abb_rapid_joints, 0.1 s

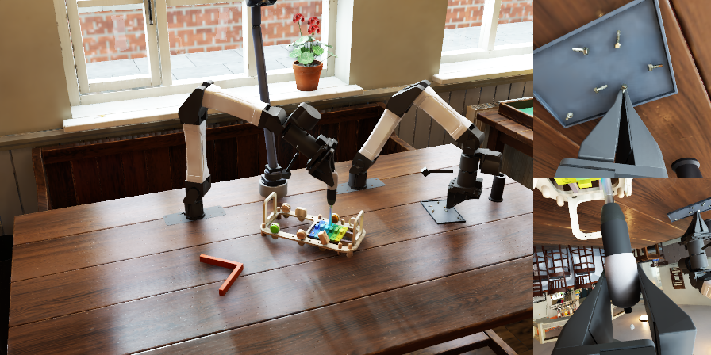R joints 54 0 105 20 90 0, 327 60 187, 49 66 -57, -80 60 0, 34. L joints -38 26 97 57 90 5, 321 501 15, 0 0 -100, -69 73 0, 2. Camera 1708 -642 952, -84 30 -44, 34 94 -1
T_ROB_R: MoveAbsJ [53.6,0.3,104.8,19.9,90.1,0.0], vmax, fine, tool0;
T_ROB_R: g_MoveTo 34.0;
T_ROB_L: MoveAbsJ [-38.2,25.6,97.5,56.7,90.0,5.2], vmax, fine, tool0;
T_ROB_L: g_MoveTo 1.9;

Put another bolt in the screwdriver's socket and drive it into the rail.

T_ROB_R: MoveAbsJ [53.6,0.5,104.8,19.9,90.1,0.0], vmax, fine, tool0;
T_ROB_R: g_MoveTo 24.0;
T_ROB_L: g_MoveTo 0.0;
